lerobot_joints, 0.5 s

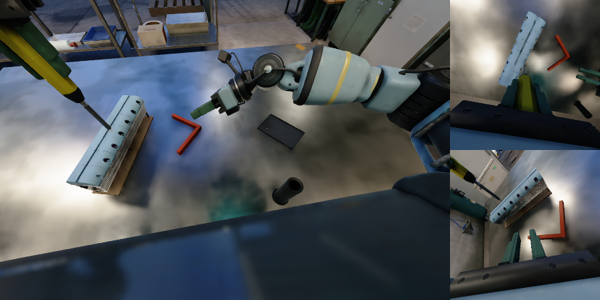R joints 115 37 -90 100 -56 36 -15, 529 14 897, 2 87 -49, 83 -29 -48, 20. L joints 148 44 -90 94 110 -106 53, 510 246 1059, 0 -1 -100, 0 -100 1, 30. Torso joints 323. Base. Camera 208 -11 1208, 51 -9 -85, -17 -99 0
{"right_j1.pos": 115.1, "right_j2.pos": 36.8, "right_j3.pos": -89.7, "right_j4.pos": 99.9, "right_j5.pos": -56.3, "right_j6.pos": 35.5, "right_j7.pos": -14.6, "right_grip.pos": 18, "left_j1.pos": 148.3, "left_j2.pos": 44.2, "left_j3.pos": -89.5, "left_j4.pos": 94.0, "left_j5.pos": 110.3, "left_j6.pos": -106.4, "left_j7.pos": 52.8, "left_grip.pos": 27, "t1.pos": 323.3, "forward.pos": 0.0, "left.pos": 0.0, "turn_left.pos": 0.0}

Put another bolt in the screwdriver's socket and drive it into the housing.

{"right_j1.pos": 135.1, "right_j2.pos": 42.3, "right_j3.pos": -107.7, "right_j4.pos": 102.2, "right_j5.pos": -57.8, "right_j6.pos": 48.2, "right_j7.pos": 29.5, "right_grip.pos": 18, "left_j1.pos": 148.0, "left_j2.pos": 52.8, "left_j3.pos": -90.5, "left_j4.pos": 97.8, "left_j5.pos": 108.7, "left_j6.pos": -107.3, "left_j7.pos": 47.7, "left_grip.pos": 0, "t1.pos": 324.7, "forward.pos": 0.0, "left.pos": 0.0, "turn_left.pos": 0.0}
